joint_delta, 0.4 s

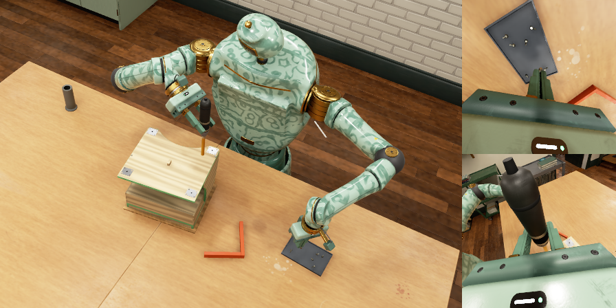R joints 105 33 -49 106 -102 78 -21, 525 -8 400, 24 86 -45, 96 -26 0, 31. L joints 116 65 -108 98 -109 93 51, 530 364 56, -2 -10 -99, 74 -67 6, 2. Torso joints 178. Camera 1436 442 1442, -61 -24 -75, -45 89 8

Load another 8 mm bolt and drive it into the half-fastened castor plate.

R506499500502495501511491 L482475578502667475161498
